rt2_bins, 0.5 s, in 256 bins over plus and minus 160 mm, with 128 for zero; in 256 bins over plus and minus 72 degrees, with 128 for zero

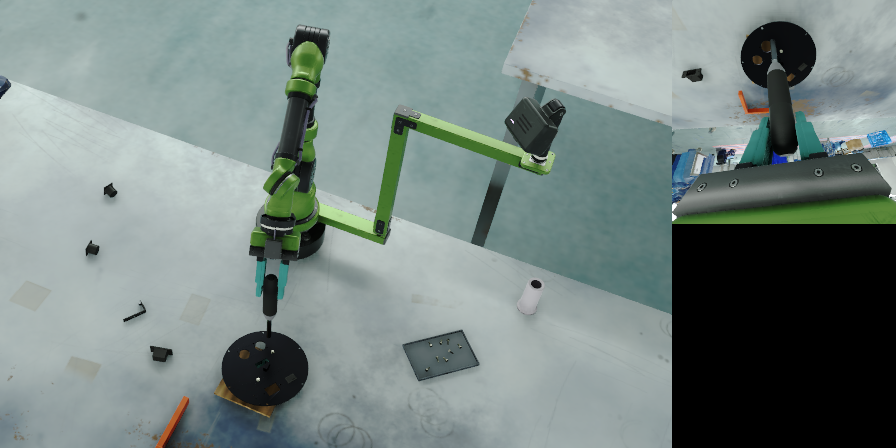R 331 93 980, 57 18 -81, -28 96 1, 33. Camera 1297 494 2383, -64 -19 -75, -37 92 9

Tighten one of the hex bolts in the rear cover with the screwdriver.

0 142 141 126 128 128 128 254
